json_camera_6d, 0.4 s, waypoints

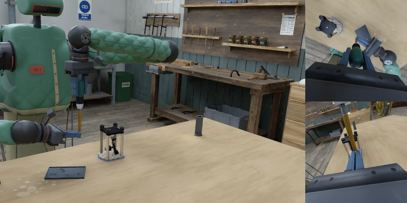R -302 132 1222, 74 10 67, 64 21 -74, 2. L -283 -38 1187, -6 97 24, -57 16 -81, 34. Camera 1344, 5 -97 -24
{"right": {"position": [-0.302, 0.132, 1.222], "rotation": [0.219, -0.971, -0.091, 0.637, 0.214, -0.740], "gripper": 0.002}, "left": {"position": [-0.283, -0.038, 1.187], "rotation": [0.822, 0.186, -0.539, -0.567, 0.164, -0.808], "gripper": 0.034}}

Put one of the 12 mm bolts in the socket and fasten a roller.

{"right": {"position": [-0.302, 0.132, 1.222], "rotation": [0.220, -0.971, -0.091, 0.637, 0.213, -0.740], "gripper": 0.017}, "left": {"position": [-0.283, -0.039, 1.187], "rotation": [0.821, 0.187, -0.539, -0.567, 0.165, -0.807], "gripper": 0.024}}
